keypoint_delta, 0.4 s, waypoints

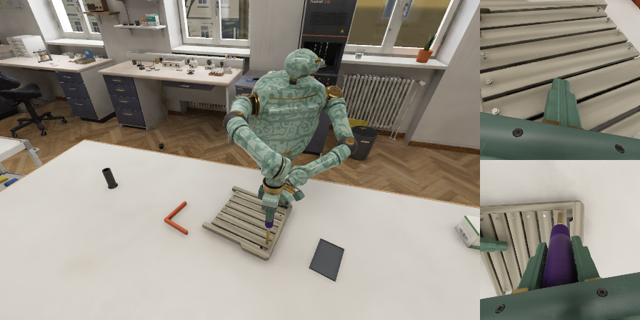R 109 622 541, 1 100 0, -31 0 -95, 30. L 120 781 714, -71 56 -44, -52 0 85, 0. Base. Camera 823, 0 58 81, 100 0 0

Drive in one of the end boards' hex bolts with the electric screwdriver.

R499506499498500491504500510 L500505500499503504504503496 B500500500
